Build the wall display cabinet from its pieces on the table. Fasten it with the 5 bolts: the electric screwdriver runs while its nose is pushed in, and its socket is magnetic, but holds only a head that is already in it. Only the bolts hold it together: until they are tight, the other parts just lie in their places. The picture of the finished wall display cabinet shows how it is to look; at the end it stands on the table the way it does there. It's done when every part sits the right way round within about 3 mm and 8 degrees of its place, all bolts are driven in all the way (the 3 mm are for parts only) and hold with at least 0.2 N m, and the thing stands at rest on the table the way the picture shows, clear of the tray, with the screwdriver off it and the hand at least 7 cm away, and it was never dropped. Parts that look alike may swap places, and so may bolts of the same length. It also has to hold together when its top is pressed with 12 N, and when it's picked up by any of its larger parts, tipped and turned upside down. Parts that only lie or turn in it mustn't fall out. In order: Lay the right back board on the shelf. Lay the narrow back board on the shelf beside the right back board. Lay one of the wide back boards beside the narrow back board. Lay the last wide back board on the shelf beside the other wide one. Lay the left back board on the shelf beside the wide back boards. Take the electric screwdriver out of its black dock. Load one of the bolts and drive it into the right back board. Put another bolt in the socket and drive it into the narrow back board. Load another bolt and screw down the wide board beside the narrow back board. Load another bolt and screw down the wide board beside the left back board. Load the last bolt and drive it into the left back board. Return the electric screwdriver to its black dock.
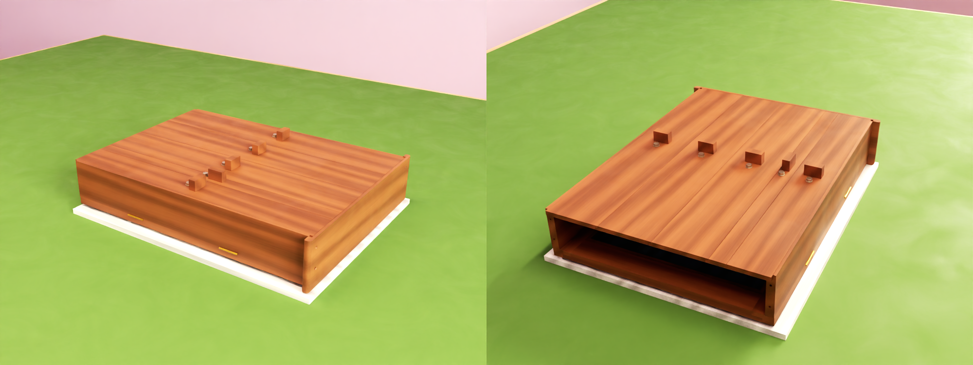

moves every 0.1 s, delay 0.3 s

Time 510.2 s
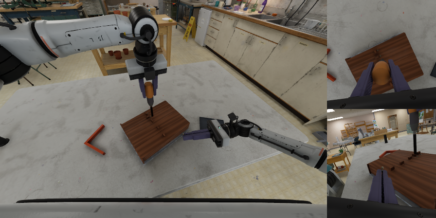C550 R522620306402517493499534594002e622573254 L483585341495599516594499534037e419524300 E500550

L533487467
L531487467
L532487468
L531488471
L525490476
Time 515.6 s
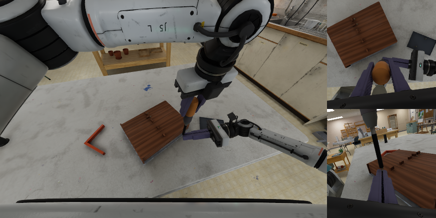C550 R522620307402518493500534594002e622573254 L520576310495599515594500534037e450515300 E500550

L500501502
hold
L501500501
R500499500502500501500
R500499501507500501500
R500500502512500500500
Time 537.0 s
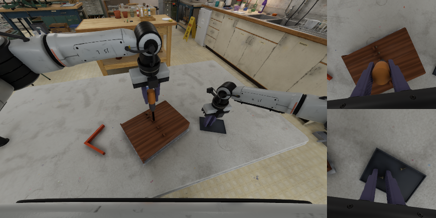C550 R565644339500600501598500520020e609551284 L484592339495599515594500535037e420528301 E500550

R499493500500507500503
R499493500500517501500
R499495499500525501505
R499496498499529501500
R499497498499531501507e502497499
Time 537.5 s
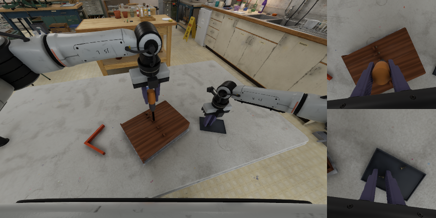C550 R565643339500600501599500516020e610551284 L484592339495599515594500535037e420528301 E500550

R499497498499532501500
R499496498499533501500
R498496498499532501500
R498497499499531501504
R499497499498532501500
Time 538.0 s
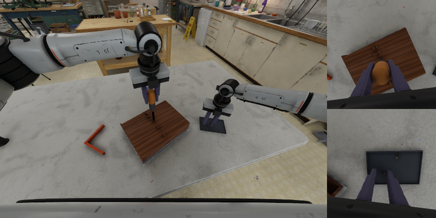C550 R564640338499600501593502463027e611550283 L484592339495599515594500535037e420528301 E500550

R499496499498533501500
R499496499498532501500
R499497498498529501500
R499498499499523500500e501497499
R499498500499516500505
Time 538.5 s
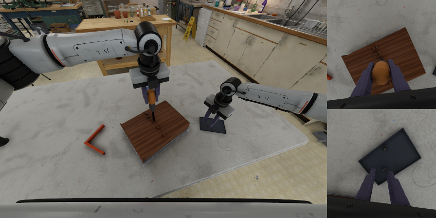C550 R563638338497600500554502416031e612550282 L484592339495599515594500535037e420528301 E500550

hold
R500501500500502500500
R500501500500500500500
R500500500500500500505
hold
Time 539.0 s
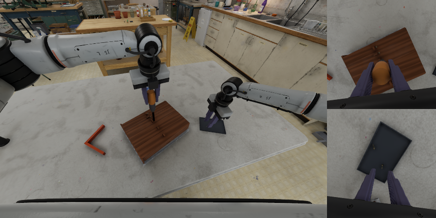C550 R563637337496600499520500402031e613550282 L484593339495599515594500535037e420529301 E500550

R500500501500500500497
hold
hold
hold
hold
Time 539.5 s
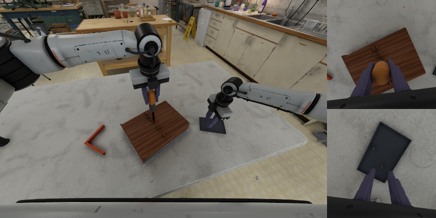C550 R563637337496600499520500402033e613550282 L484593339495599515594500535037e420528301 E500550

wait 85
R500501500500500500484
R500503500500499500500
R500506501500499500476
R499510501500499500500
R499513500500498500500
R499513499
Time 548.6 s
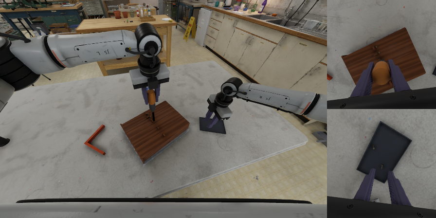C550 R563638337496600499520500402029e613550282 L484593339495599515594500534037e419528301 E500550

R500511500500499500500
R500508501
R500507501
R500505500
R500503500
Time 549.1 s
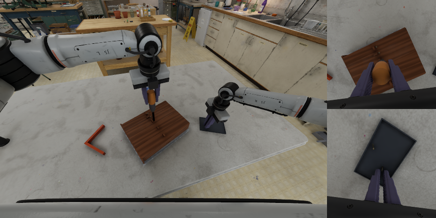C550 R562644337496600499523500403009e612553282 L484593339495599515594500534037e419528301 E500550

hold
R500501501
R500501501500500500491
hold
hold
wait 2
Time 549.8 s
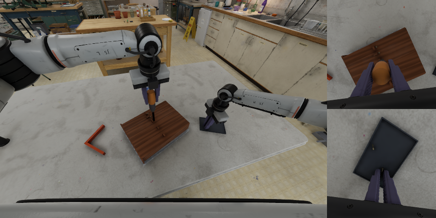C550 R562645337496600499523500403009e611554282 L484593339495599515594500534037e420529301 E500550

hold
hold
hold
hold
hold
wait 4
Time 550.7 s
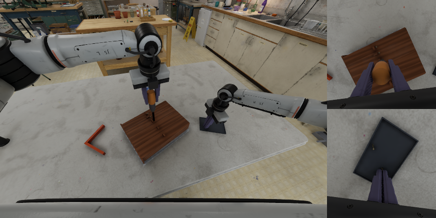C550 R562645337496600500523500403002e611554282 L484593339495599515594500534037e420528301 E500550

hold
hold
hold
R500500500
R500498500
R500494500500499501500 L500505500
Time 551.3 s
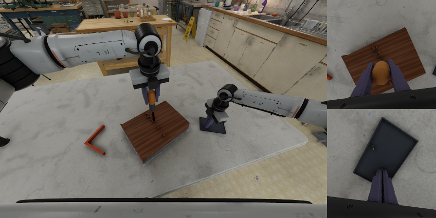C550 R562645337496600500523500403002e611554282 L484593339495599515594500534037e420528301 E500550

R499490499500497502500 L500504500
R496489498500493503500 L500503500
R492488496500488506500 L500501499
R489488494501483509500 L500500499
R487491491502478512500 L500499500
R485493489504475514500 L500497500
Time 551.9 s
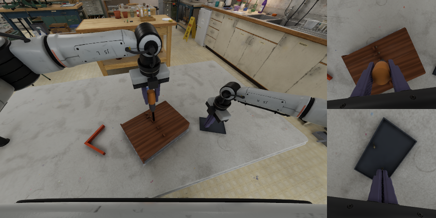C550 R562641336494600500528501404002e613552281 L484593339495599515594500534037e419528301 E500550

R483494489506473515500 L501494499
R482493489508471516500 L503490497
R482493488510471517500 L506487495
R483493489512472517500 L507489493
R483494489513473517500 L510488492
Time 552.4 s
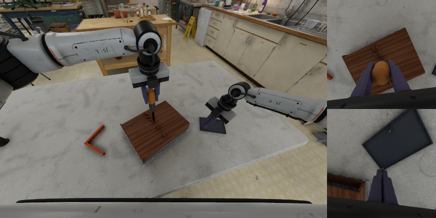C550 R554636331472596498563517424002e618553275 L484591338495599515594500534037e419528300 E500550

R482493488515474517500 L512487489
R482492487516475517500 L513488486
R482491487518475517500 L516489484
R483492488519477517500 L519489482
R483492488521478517500 L522490480
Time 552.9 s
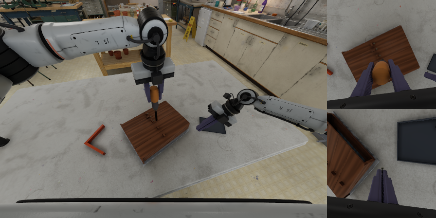C550 R545632324445583497580552471002e623557267 L489585334495599515594499534037e422524301 E500550

R483492488522479517500 L523490480
R483492488523481517500 L522490480
R484491488524482517500e501512490 L522489480
R485491488525483517500 L522489481
R486491488525486517500 L519491483
